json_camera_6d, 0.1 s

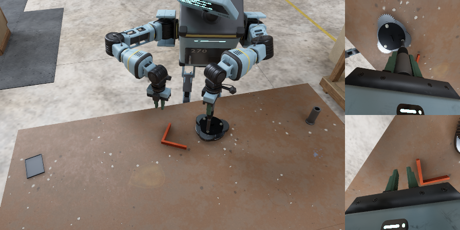R -66 -45 1368, 1 68 73, 94 25 -24, 23. L 176 -26 1230, 1 69 72, -42 66 -62, 31. Base. Camera 1078, -1 -69 -73
{"right": {"position": [-0.066, -0.045, 1.368], "rotation": [0.349, -0.686, 0.638, 0.937, 0.249, -0.245], "gripper": 0.023}, "left": {"position": [0.176, -0.026, 1.230], "rotation": [0.907, 0.301, -0.296, -0.422, 0.657, -0.625], "gripper": 0.031}, "base": [0.000, 0.000, 0.000]}

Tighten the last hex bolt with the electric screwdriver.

{"right": {"position": [-0.066, -0.045, 1.368], "rotation": [0.349, -0.686, 0.638, 0.937, 0.249, -0.245], "gripper": 0.023}, "left": {"position": [0.176, -0.024, 1.231], "rotation": [0.906, 0.301, -0.297, -0.422, 0.655, -0.626], "gripper": 0.019}, "base": [0.000, 0.000, 0.000]}
